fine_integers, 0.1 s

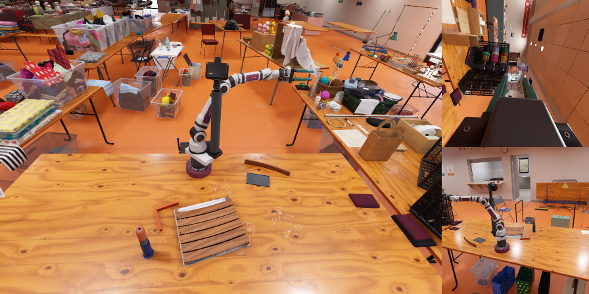R -528 359 610, -62 79 5, 4 -4 100, 32. Camera 667 728 979, -61 -50 -62, -66 75 5
-52770,35934,61046,6110,-17864,-18741,3199

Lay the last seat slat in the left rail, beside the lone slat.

-53576,36846,55161,7655,-18849,-18769,3199
